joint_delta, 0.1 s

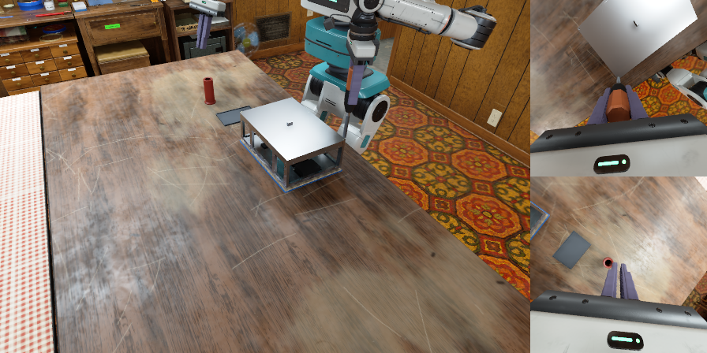R joints 83 63 -71 111 -101 91 27, 497 -301 998, 31 0 -95, 32 -94 10, 8. L joints 97 72 -79 108 -83 106 -2, 406 370 1028, 0 0 -100, -63 -77 0, 34. Torso joints 362. Base. Camera 1174 946 1522, -47 -60 -65, -78 62 0

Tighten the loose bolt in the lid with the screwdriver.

R500501500500500500500501 L498499500501498497501490 B500500500
